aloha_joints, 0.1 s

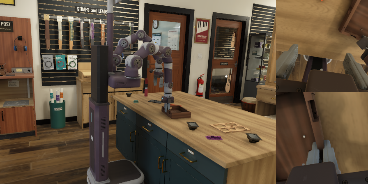R joints -6 50 35 90 -3 5 111, 403 -152 47, 0 0 -100, -98 20 0, 11. L joints -24 26 25 98 0 32 24, 413 30 236, 0 0 -100, -1 -100 0, 94. Torso joints 792. Base. Camera -617 -1671 554, 43 88 -19, 90 -43 3
[-0.425, 0.452, 0.428, 1.710, -0.001, 0.552, 0.426, 1.00, -0.111, 0.871, 0.609, 1.568, -0.051, 0.092, 1.934, 0.11, 0.792, 0.000, 0.000, 0.000]

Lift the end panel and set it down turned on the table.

[-0.425, 0.452, 0.428, 1.710, -0.002, 0.552, 0.426, 1.00, -0.110, 0.876, 0.617, 1.562, -0.069, 0.073, 1.952, 0.00, 0.793, 0.000, 0.000, 0.000]
